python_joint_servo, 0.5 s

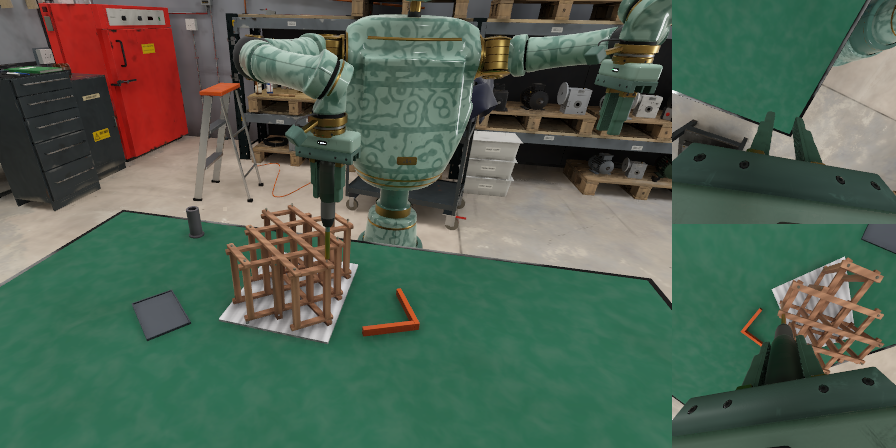R joints 97 35 -95 75 -119 107 -150, 551 -232 331, -3 1 -100, -42 -91 0, 34. L joints 110 58 -90 96 145 -128 -8, 465 335 446, 0 0 -100, -100 5 0, 26. Torso joints 418. Base. Camera 1241 -232 628, -88 2 -47, 2 100 2
right.servo_j([1.691, 0.607, -1.660, 1.307, -2.084, 1.872, -2.610])
right.gripper.move(0.034)
left.servo_j([1.912, 1.006, -1.577, 1.670, 2.534, -2.225, -0.141])
left.gripper.move(0.026)
torso.move(0.418)
base.move(0.000, 0.000, 0.000)

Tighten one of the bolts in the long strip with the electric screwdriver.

right.servo_j([1.696, 0.613, -1.648, 1.311, -2.090, 1.887, -2.504])
right.gripper.move(0.024)
left.servo_j([1.912, 1.008, -1.577, 1.672, 2.533, -2.225, -0.140])
